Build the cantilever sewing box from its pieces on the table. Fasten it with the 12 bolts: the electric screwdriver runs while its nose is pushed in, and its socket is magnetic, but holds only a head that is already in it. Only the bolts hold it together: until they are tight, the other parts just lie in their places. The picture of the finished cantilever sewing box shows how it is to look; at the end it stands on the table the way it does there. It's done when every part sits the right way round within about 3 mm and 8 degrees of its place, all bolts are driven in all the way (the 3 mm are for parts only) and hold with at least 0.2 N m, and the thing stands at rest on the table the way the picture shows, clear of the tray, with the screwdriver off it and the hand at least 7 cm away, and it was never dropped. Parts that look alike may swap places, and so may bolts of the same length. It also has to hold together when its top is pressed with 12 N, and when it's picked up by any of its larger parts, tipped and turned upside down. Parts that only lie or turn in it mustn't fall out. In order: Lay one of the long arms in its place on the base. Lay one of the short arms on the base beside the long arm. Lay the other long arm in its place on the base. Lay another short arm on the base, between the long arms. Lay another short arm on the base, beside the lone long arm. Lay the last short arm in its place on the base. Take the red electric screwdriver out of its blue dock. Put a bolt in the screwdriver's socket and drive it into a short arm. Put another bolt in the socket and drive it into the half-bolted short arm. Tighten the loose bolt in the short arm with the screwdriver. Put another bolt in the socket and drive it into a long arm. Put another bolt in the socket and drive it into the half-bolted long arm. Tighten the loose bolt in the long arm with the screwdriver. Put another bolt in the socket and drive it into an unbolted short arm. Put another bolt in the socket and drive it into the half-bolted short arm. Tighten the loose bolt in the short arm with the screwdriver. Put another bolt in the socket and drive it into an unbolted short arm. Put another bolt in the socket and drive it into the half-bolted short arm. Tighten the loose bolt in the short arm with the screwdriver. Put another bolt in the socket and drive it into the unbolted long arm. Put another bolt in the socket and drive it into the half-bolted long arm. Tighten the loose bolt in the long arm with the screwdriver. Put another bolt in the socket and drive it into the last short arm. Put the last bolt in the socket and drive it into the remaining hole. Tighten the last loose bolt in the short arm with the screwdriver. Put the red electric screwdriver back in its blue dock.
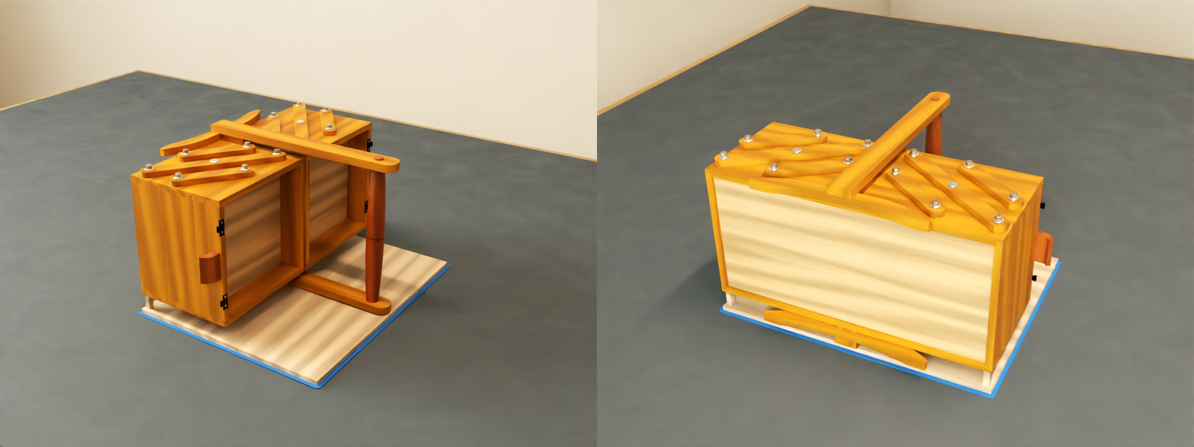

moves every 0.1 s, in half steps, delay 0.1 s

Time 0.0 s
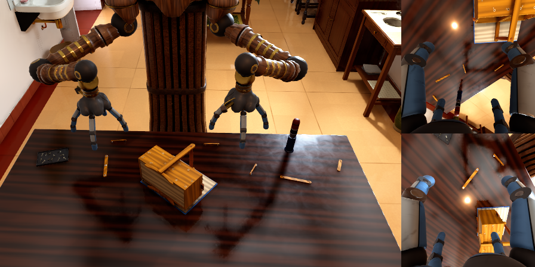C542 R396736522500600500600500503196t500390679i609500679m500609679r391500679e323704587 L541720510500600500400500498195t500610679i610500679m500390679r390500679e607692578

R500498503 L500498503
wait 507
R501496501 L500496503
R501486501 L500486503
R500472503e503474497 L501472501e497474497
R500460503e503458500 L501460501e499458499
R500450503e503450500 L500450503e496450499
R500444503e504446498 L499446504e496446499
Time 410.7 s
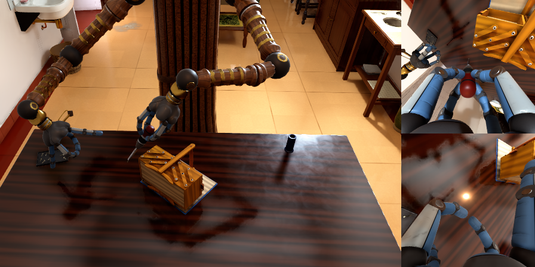C542 R362775527553585496513487402010t500485663i644500659m500515663r355500659e342710632 L451725503446583488579555525028t500523678i523499677m500475678r475500678e582679561

R429526559504500542500 L573448456516486468500t496475485m499543468r542495470
R429524557504500539500e480486542 L572450455514484467500t496475485e469412469
R430524555503498538500 L575458452514482467500t496475485
R433526552503498535500 L577472452513484468500t496475485
R440524548504500528500 L577482452510486471500t496475485
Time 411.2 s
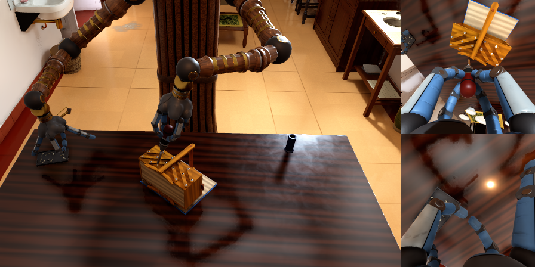C542 R340784542519598498517495402010t500485663i644500659m500515663r355500659e337707646 L472714490474596495586525544028t500523678i523499677m501475678r475499678e578657553

R446520540504500523500e490490523 L572484455506486473500t496475485e465452484
R459520533502500518500 L566486461505488477500t496475485r542496470
R471524525501500514500 L558486467504490481500t496475485m498543469
R485524516500500508500 L547496476502492486500t496475485
R495522509 L532510483502496489500t496475485i465500476m498543468
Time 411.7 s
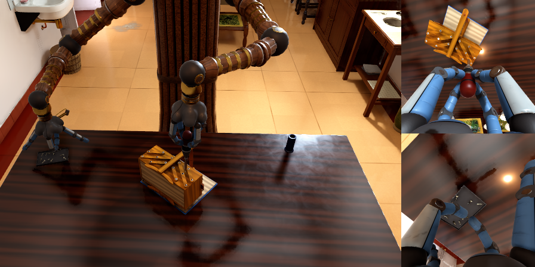C542 R327791551501600500518500402010t500485663i644500659m500515663r355500659e335706654 L491712479495600500584505554028t500523678i523499677m501475678r475499678e572647550

R502516504 L519518491501498493500t496475485
L508516497t496475485
L503510503t496475485m498543469e489500498
L502502504t496475485
Lt496475484
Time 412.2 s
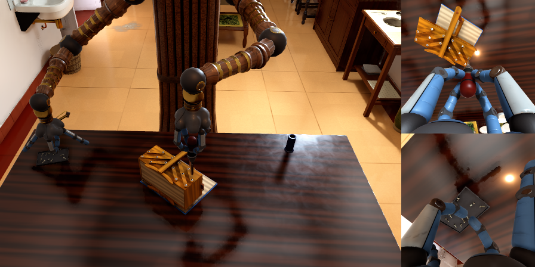C542 R327794551500600500518500402010t500485663i644500659m500515663r355500659e336707655 L494716477499600501583501555028t500523678i523499677m500475678r475499678e570647550

Lt496475484
Lt496475484
Lt496475485
Lt496475485
Lt496475485
Lt496475484
Lt496475484
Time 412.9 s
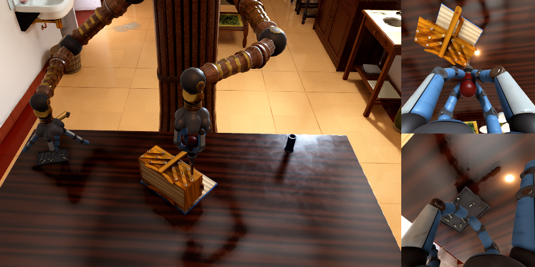C542 R327794551500600500518500402010t500485663i644500659m500515663r355500659e336706654 L494716477499600501583501555028t500523678i523499677m500475678r475499678e570647550

Lt496475484
Lt496475485
Lt496475485
Lt496475484
Lt496475484
Lt496475484
Lt496475484
Lt496475484
Lt496475484
Lt496475485
Lt496475485
Lt496475484
Lt496475484
Lt496475484
Lt496475484
Lt496475484
Lt496475484
Lt496475484
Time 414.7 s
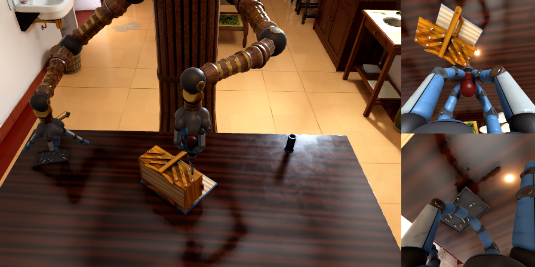C542 R327794551500600500518500402010t500485663i644500659m500515663r355500659e336706654 L494717477499600501583501555028t500523678i523499677m500475678r475499678e570647550

Lt496475484
Lt496475484
Lt496475484
Lt496475484
Lt496475484
Lt496475484
Lt496475484
Lt496475484
Lt496475484
Lt496475484
Lt496475484
Lt496475484
Lt496475484
Lt496475484
Lt496475484
Lt496475484
Lt496475484
Lt496475484
Lt496475484
Lt496475484
Lt496475484
Lt496475484
Lt496475484
Lt496475484
Lt496475484i466499476
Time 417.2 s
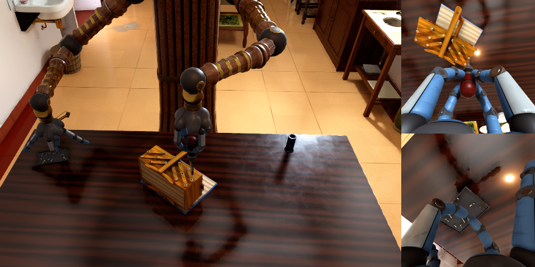C542 R327794551500600500518500402010t500485663i644500659m500515663r355500659e336706654 L494717477499600501583501555028t500523678i523499677m500475678r475499678e570647550

Lt496475485
Lt496475485
L501500501t496475485
L501504501t496475485
L501508501t496475485
L503508500t496475485i466500476
L501506501t496475485
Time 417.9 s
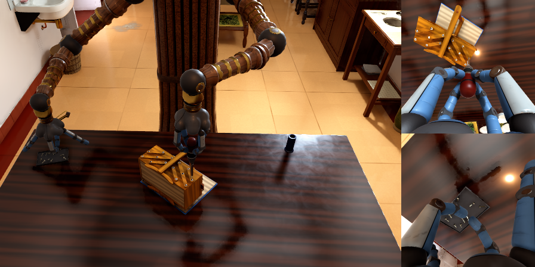C542 R327794551500600500518500402010t500485663i644500659m500515663r355500659e336706654 L494718477499600501584501555028t500523678i523499677m500475678r475499678e570648550

L503504503t496475484
L503502503t496475484
Lt496475484
Lt496475484
Lt496475484
Lt496475484
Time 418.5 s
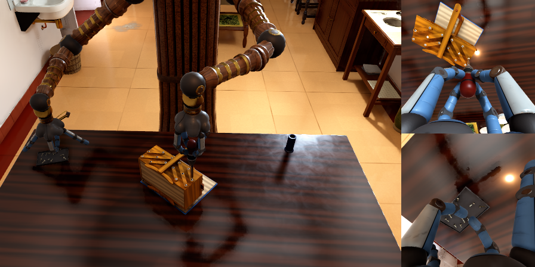C542 R327794551500600500518500402010t500485663i644500659m500515663r355500659e336706654 L494720477499600501583501555028t500523678i523499677m500475678r475499678e569649550

Lt496475484
Lt496475485
Lt496475485
Lt496475484
Lt496475484
Lt496475484
Lt496475484
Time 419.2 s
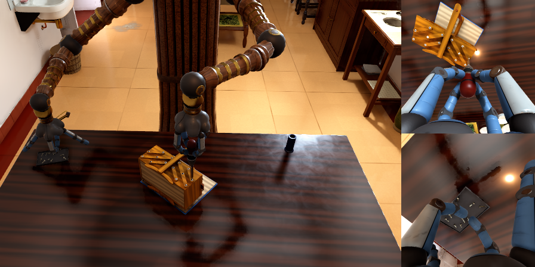C542 R327794551500600500518500402010t500485663i644500659m500515663r355500659e336706654 L494720476499600501583501555028t500523678i523499677m500475678r475499678e570649550

Lt496475485
Lt496475485
Lt496475484
Lt496475484
Lt496475484
Lt496475484
Lt496475484
Lt496475484m499543468
Lt496475484
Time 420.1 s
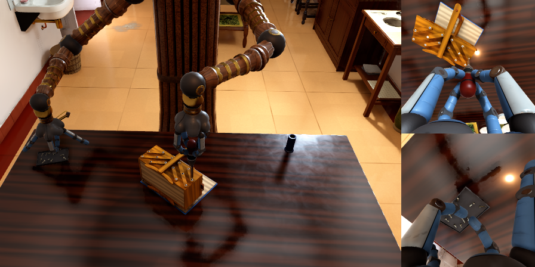C542 R327794551500600500518500402010t500485663i644500659m500515663r355500659e336706654 L494720476499600501583501555028t500523678i523499677m500475678r475499678e570649550

Lt496475485
Lt496475485
Lt496475485
Lt496475485
Lt496475484
Lt496475484
Lt496475485
L503498503t496475485
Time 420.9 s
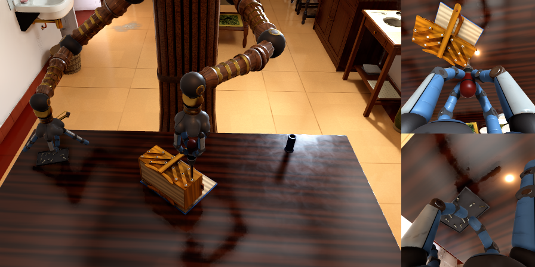C542 R327794551500600500518500402010t500485663i644500659m500515663r355500659e336706654 L494720476499600501583501555028t500523678i523500677m501475678r475499678e570649550

L503502503t496475485m498543468
L503502503t496475484
L503500503t496475484
L502500504t496475484
Lt496475484
